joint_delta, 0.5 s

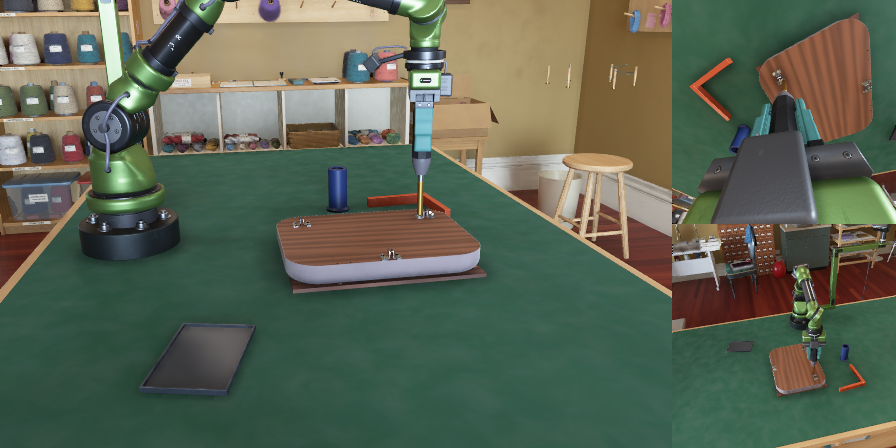R joints 15 38 11 67 -34 90 -17, 512 -77 177, 0 0 -100, -24 -97 0, 32. Camera 200 -1078 375, 15 94 -32, 99 -16 -1

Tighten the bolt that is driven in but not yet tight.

R491496501501499504508469
